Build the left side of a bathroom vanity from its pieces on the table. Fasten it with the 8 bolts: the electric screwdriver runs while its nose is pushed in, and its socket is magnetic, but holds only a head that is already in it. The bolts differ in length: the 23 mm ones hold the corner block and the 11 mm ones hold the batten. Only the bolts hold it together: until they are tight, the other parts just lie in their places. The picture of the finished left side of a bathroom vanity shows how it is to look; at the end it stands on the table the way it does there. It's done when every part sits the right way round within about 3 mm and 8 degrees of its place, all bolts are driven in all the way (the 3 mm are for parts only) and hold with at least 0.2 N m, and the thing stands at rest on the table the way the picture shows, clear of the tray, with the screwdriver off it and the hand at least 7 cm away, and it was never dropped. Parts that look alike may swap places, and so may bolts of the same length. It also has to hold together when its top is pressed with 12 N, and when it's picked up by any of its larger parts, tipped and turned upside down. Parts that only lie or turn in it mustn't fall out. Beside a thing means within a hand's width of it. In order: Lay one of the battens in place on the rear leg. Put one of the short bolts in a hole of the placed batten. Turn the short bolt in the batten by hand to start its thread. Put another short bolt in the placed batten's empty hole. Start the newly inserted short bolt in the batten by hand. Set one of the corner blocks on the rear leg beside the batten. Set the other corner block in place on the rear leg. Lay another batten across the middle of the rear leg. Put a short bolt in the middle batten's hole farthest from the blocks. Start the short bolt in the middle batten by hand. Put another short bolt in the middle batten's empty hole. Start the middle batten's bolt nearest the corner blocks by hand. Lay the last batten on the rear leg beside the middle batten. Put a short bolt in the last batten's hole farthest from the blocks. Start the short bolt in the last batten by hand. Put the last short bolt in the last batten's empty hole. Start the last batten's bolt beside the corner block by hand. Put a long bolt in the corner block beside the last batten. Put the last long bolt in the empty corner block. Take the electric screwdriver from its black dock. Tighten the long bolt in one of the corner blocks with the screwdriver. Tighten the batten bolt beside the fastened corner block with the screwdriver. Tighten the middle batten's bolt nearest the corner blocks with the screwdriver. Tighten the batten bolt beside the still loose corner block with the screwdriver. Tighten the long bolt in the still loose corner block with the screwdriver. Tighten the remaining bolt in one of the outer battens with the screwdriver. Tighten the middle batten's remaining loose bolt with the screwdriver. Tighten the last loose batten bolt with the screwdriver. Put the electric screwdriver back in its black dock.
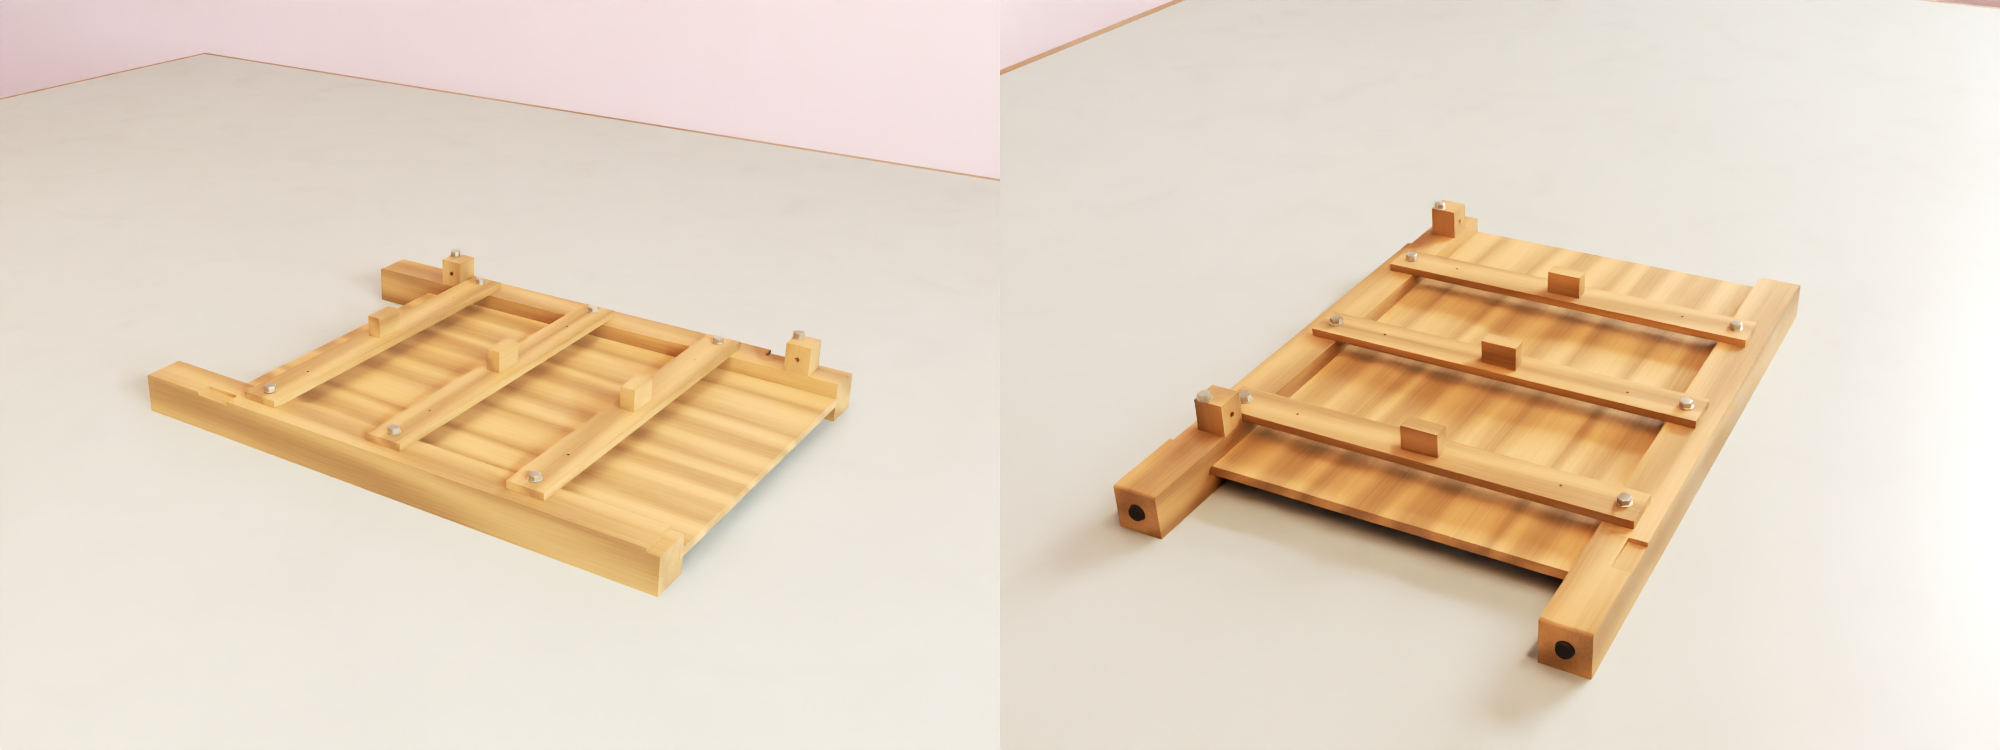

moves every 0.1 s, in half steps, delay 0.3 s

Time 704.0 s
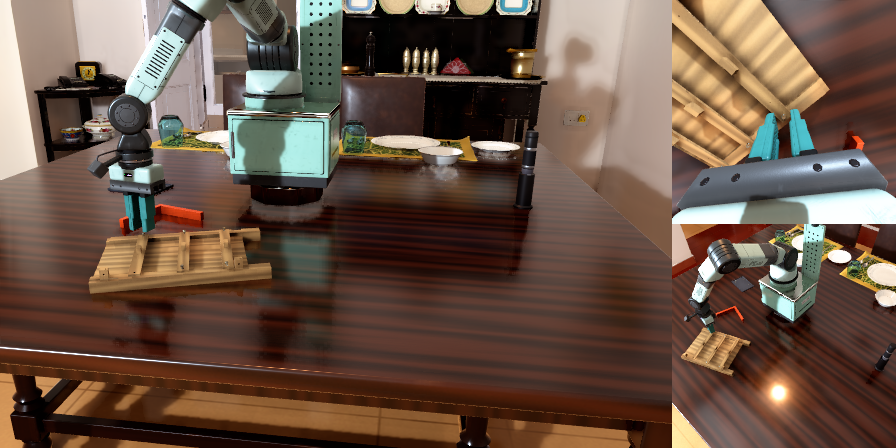C519 R401594518500600500401500516020e445469536

R500500500500408500500
R500500500500408500500
R500500500500408500500
R500500500500406500500
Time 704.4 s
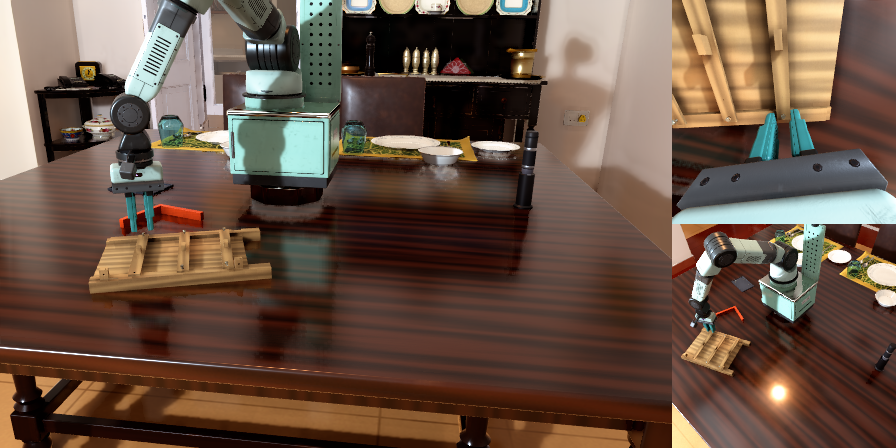C519 R401594518499600500419499441020e438465539

R500500500501408498500
R500500500501408498500
R500500500500406500500
R500500500500406500500
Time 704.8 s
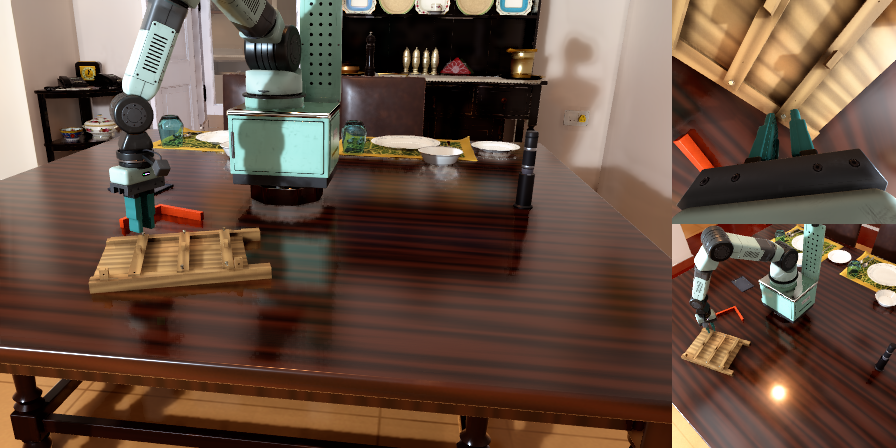C519 R401594518499600500467500406020e432463542

R500500500500408500500
R500498500500408500500
R500498500500410500500
R500500500501410498500
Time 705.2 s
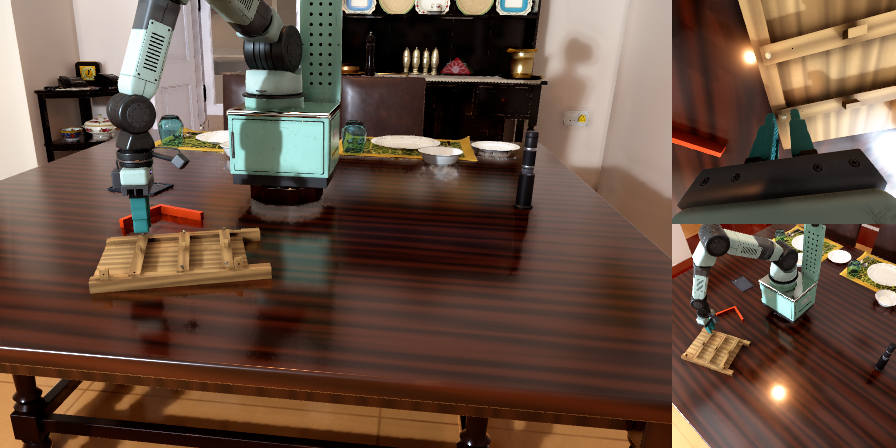C519 R401594518499600500544500410020e425462546

R500502500501406498500
R500500500500408500500
R500500500500408500500
R502500501500408500500
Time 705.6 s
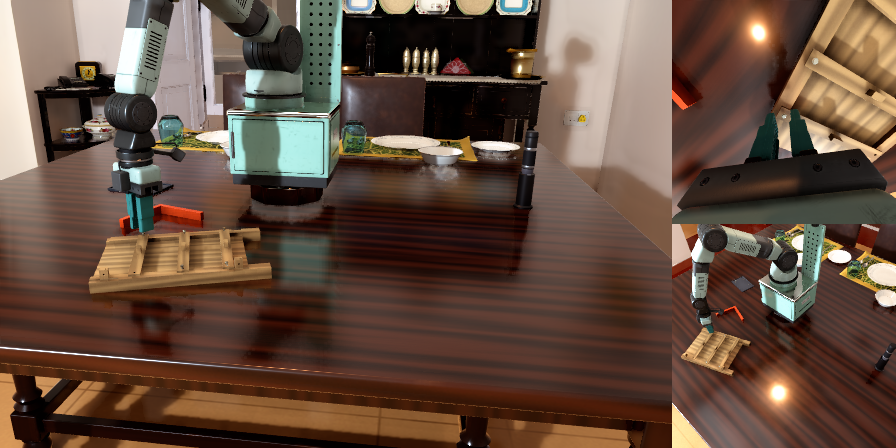C519 R401594518500600500587500451020e420462549

R500500500500406500500
R500500500500424500500
R500500500500462500500
hold
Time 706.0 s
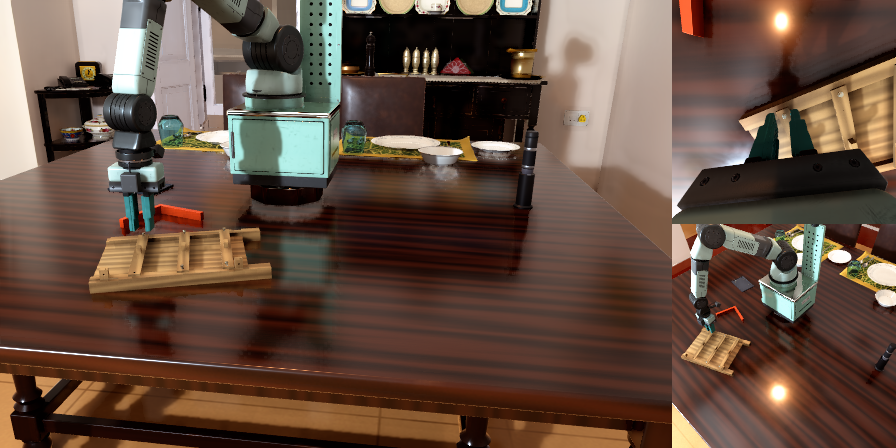C519 R402594518500600500598500518020e414462552

R500500500500500500500
hold
Re488502507
hold
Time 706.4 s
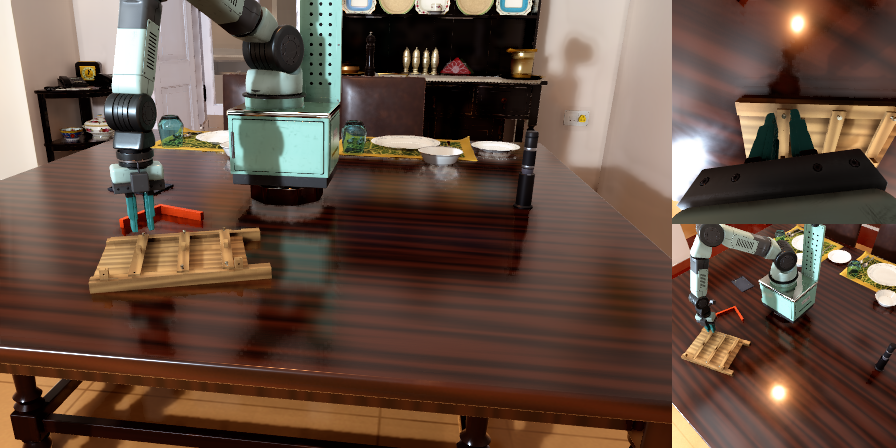C519 R402594518500600500590500543020e413462553

hold
hold
hold
hold
hold
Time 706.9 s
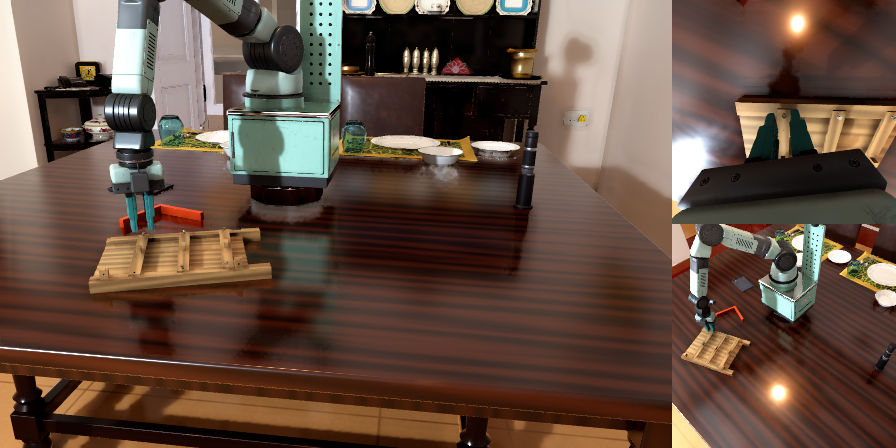C519 R402594518500600500591500542020e411463554

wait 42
R500500500500494500500
R500500500500464500500
R500500500500428500500
R500500500500410500500
R500500500500404500500
R500500500500402500500
R500502500500408500500
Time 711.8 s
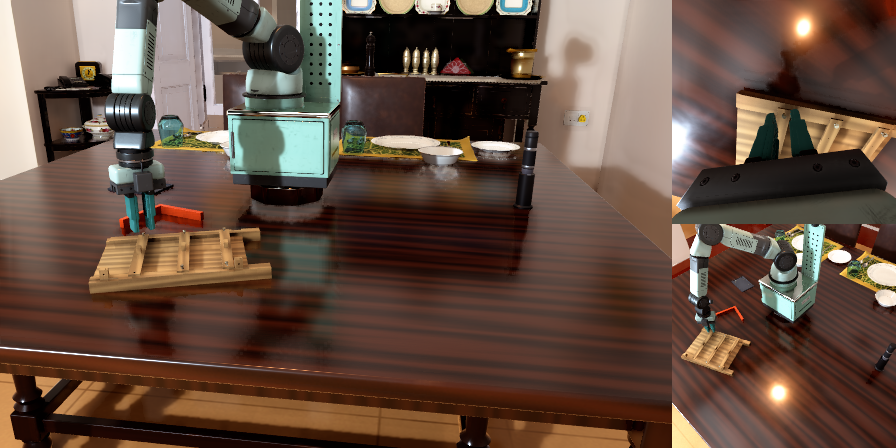C519 R402594518500600500563500577020e408463556

R500504500500440500500
R500508500500476500500
R501512498
R500512500
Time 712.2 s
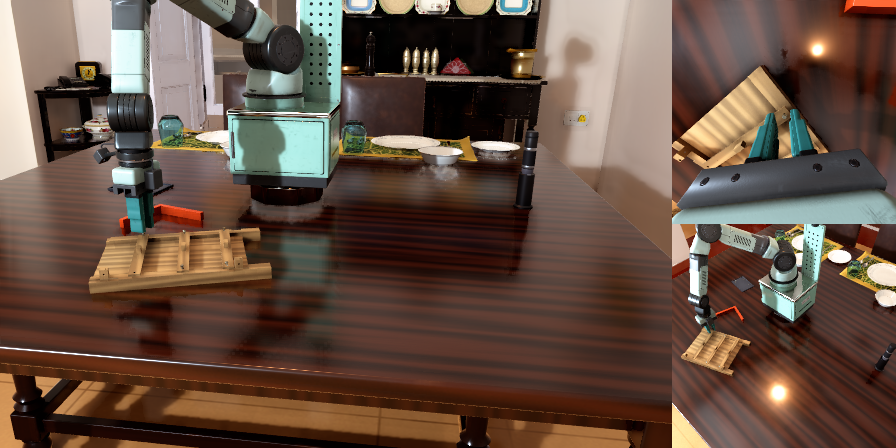C519 R402594518500600500510500600020e402465560

R500508500
R500506500498502499486
hold
R500502500500500500500
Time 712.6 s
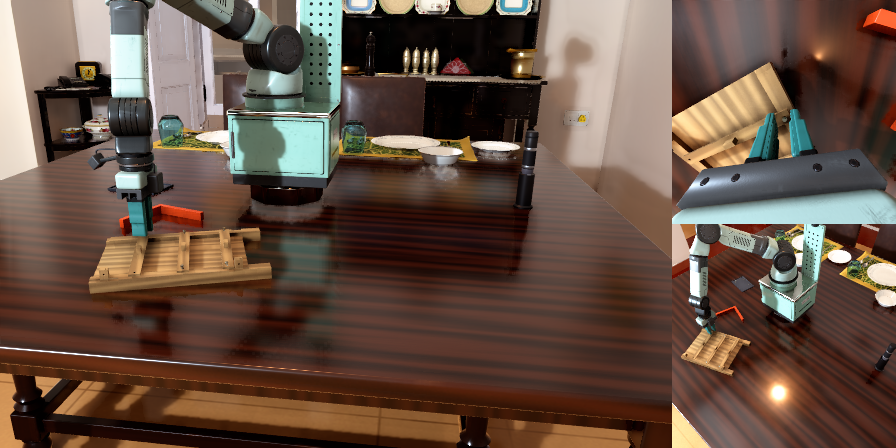C519 R402596518500600500505500600020e402467559

R500500500
hold
hold
R500500500500500500497
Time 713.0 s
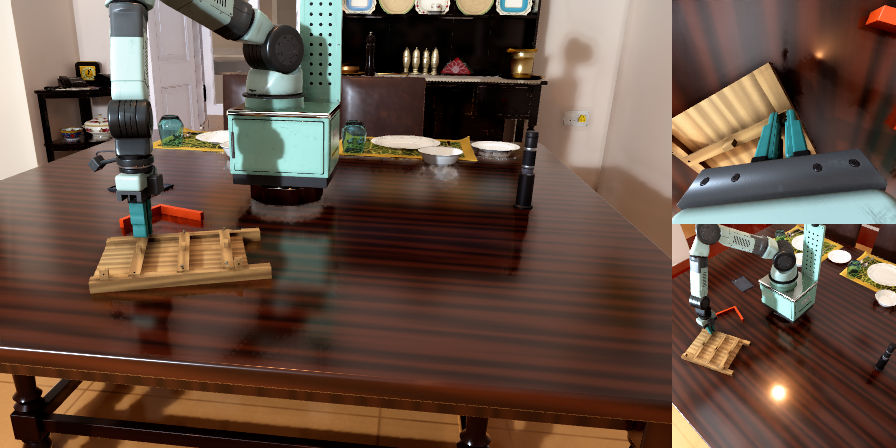C519 R402597518500600500505500600007e401468559

hold
hold
hold
hold
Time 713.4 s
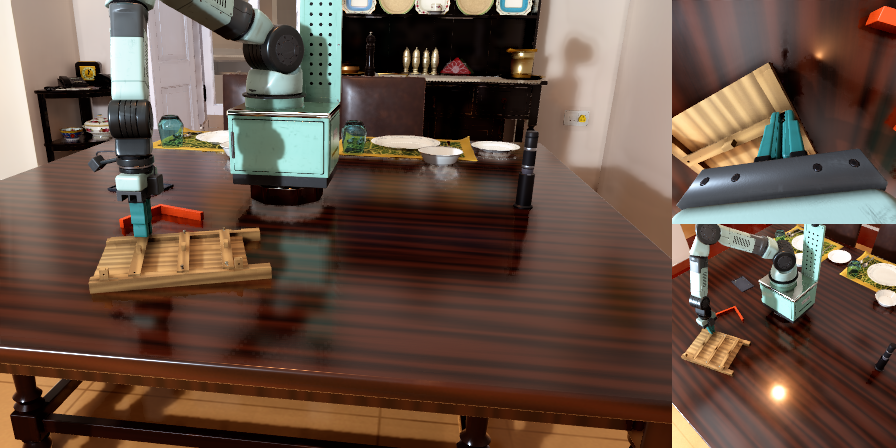C519 R402597518500600500505500600006e401468559

Re510496492
hold
hold
hold
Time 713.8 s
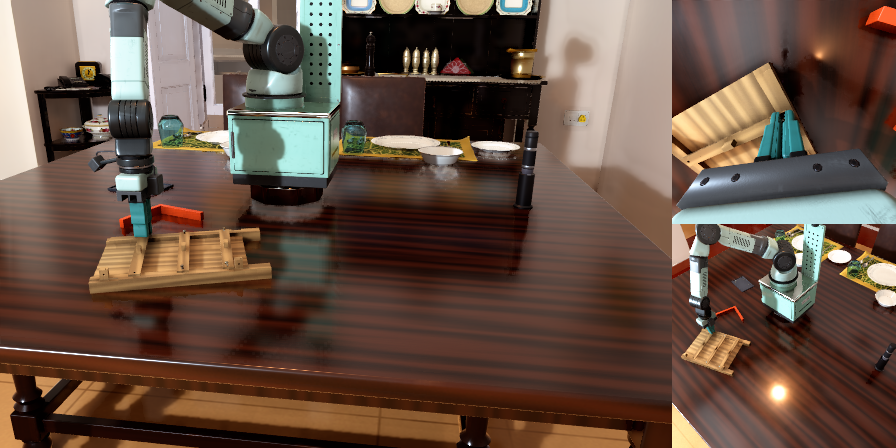C519 R402597518500600500505500600006e402467558

hold
hold
hold
hold
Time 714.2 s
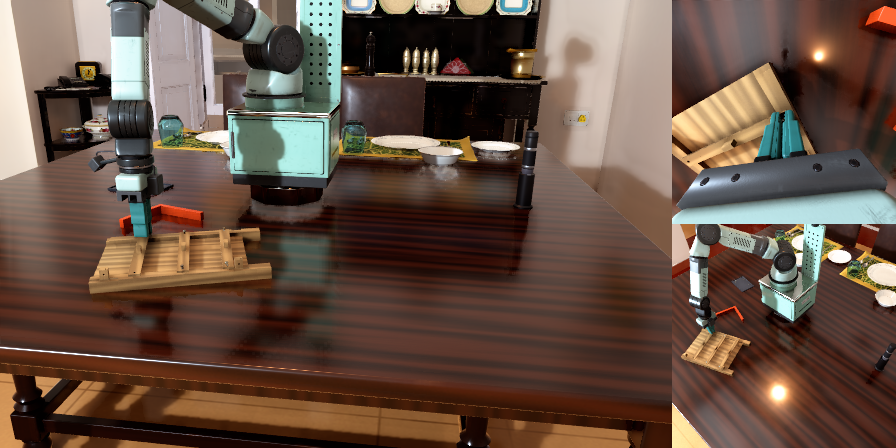C519 R402597518500600500505500600006e403467558

hold
hold
hold
hold
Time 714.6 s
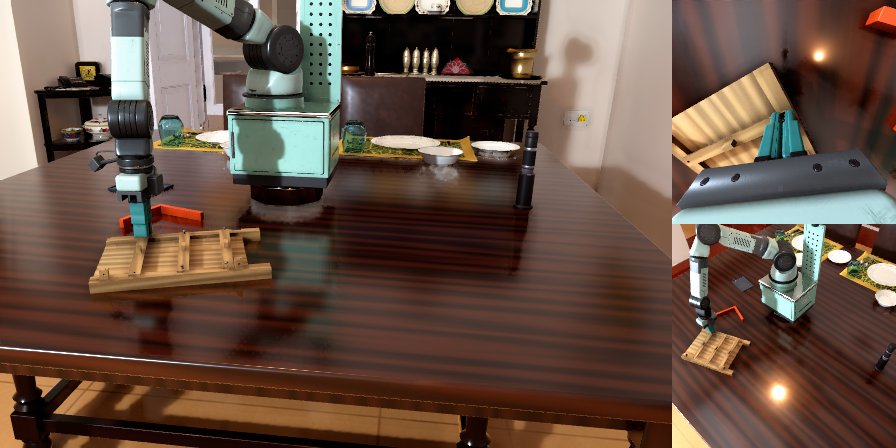C519 R402597518500600500505500600006e403467558

hold
hold
hold
hold
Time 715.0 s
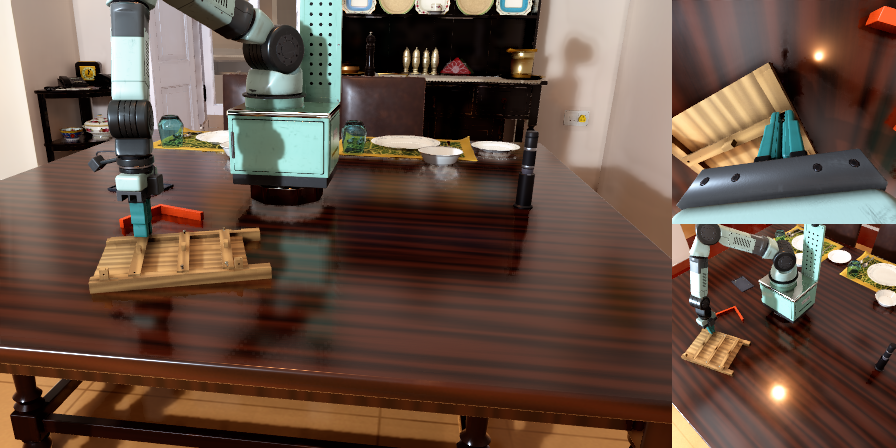C519 R402597518500600500505500600006e403467558

hold
hold
hold
hold
hold
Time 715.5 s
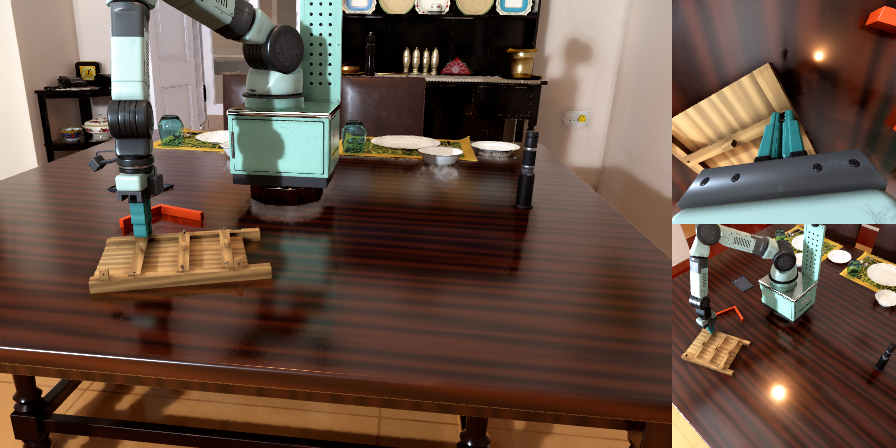C519 R402597518500600500505500600006e403467558

hold
hold
hold
hold
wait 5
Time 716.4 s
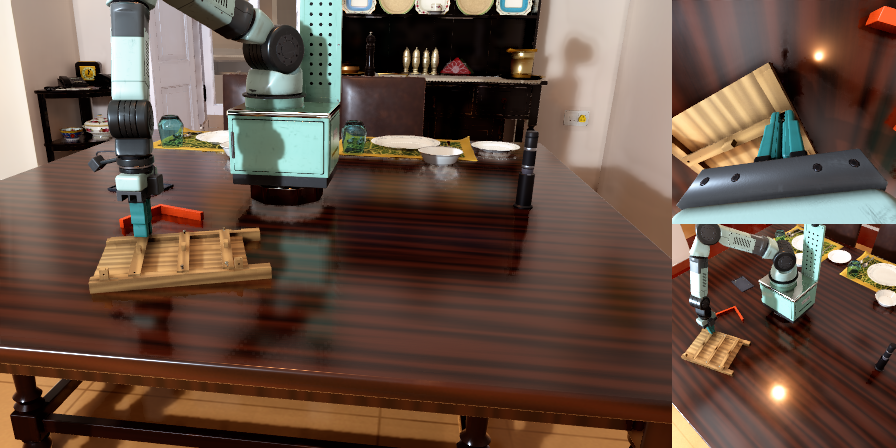C519 R402597518500600500505500600006e403467558

hold
hold
hold
hold
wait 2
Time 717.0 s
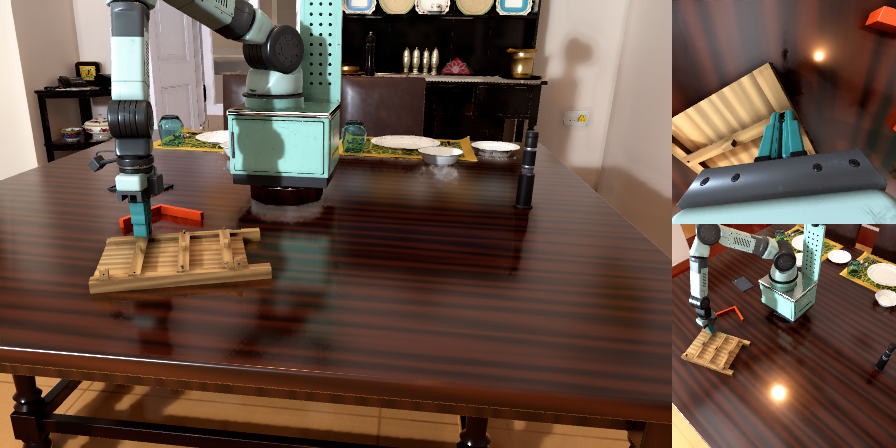C519 R402597518500600500505500600006e403467558

hold
hold
hold
hold
hold
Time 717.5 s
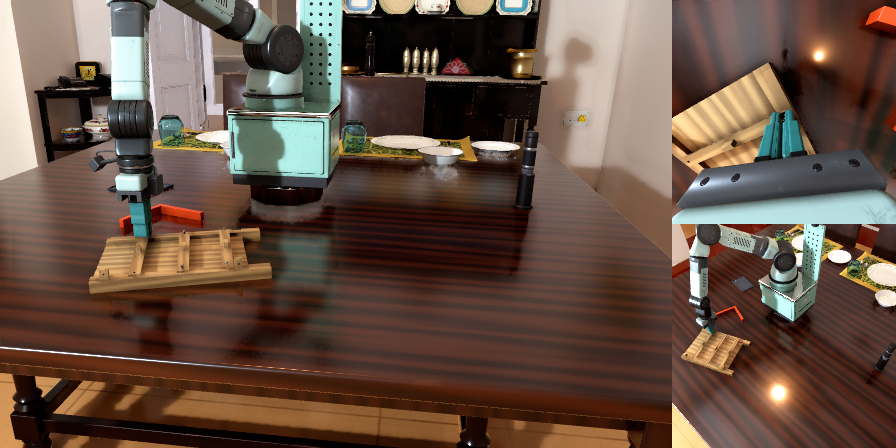C519 R402597518500600500505500600006e403467558

hold
hold
hold
hold
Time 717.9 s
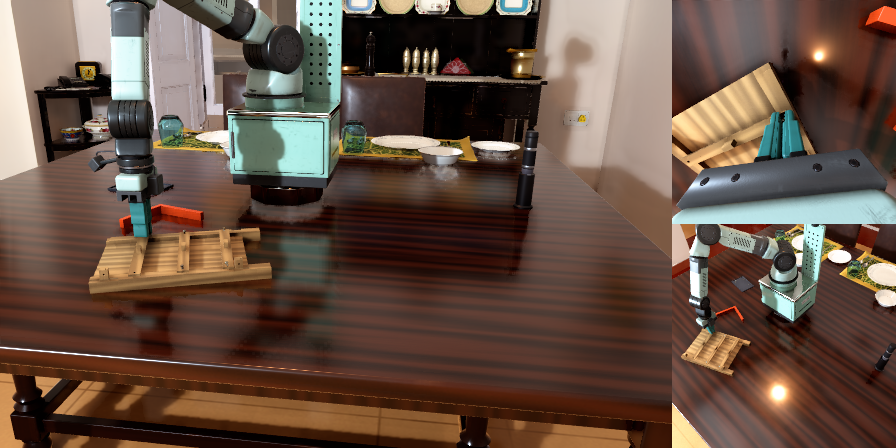C519 R402597518500600500505500600006e403467558

hold
hold
hold
hold
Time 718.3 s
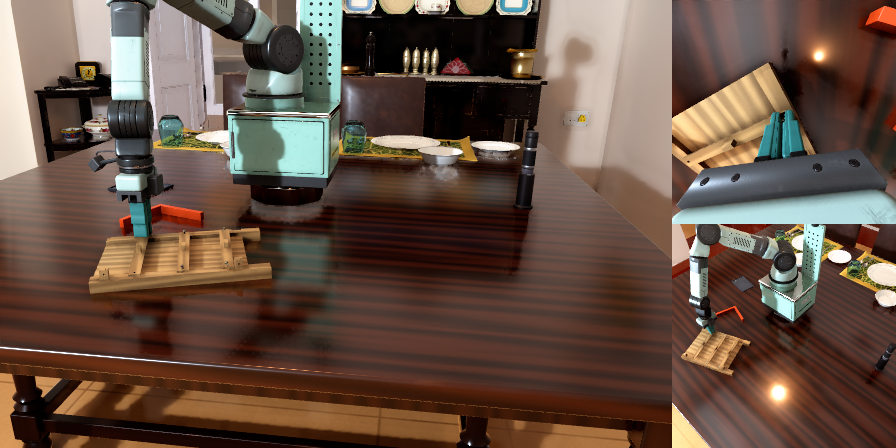C519 R402597518500600500505500600006e403467558

R500502500499500497500
R501502498499486497500
R501504498500450500500
R501502498500420500500
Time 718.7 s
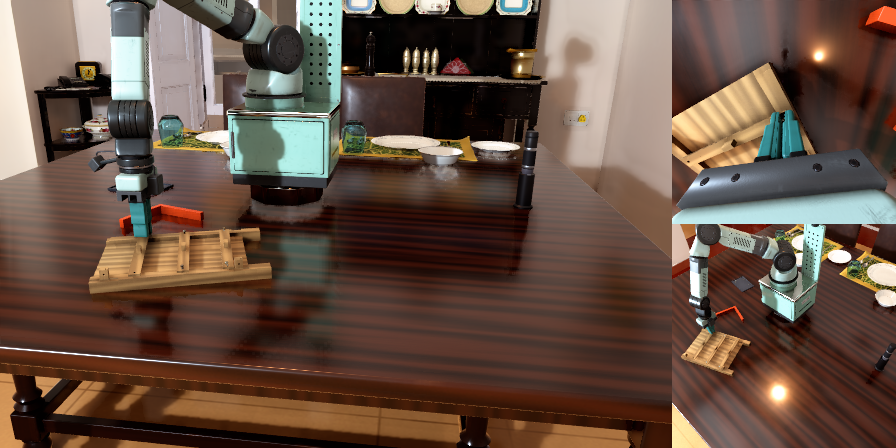C519 R402597518500600500505500600006e402467559

R500502500498406499500
R500502500498404499500
R500502500497406501500
R500502500497408501500
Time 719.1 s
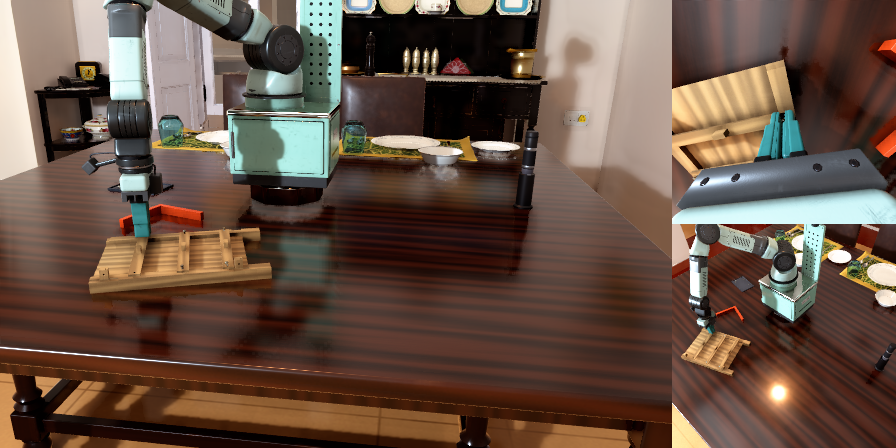C519 R402597518501600500465500594006e397470562

R500502500498406499500
R500502500498406499500
R500502500498450499500
R501502498500524500500
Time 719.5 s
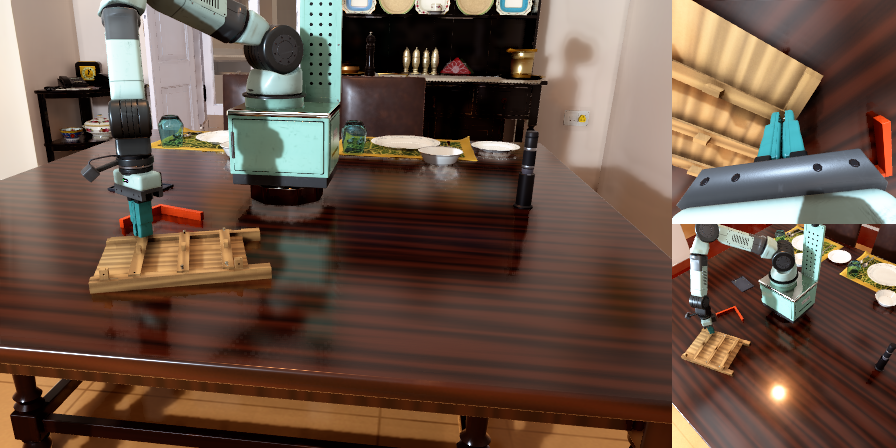C519 R402597518501600500409501540006e392473566

R501502498500576500500
R501500498500594500500
R500500500501598498500
R500502500503598499500
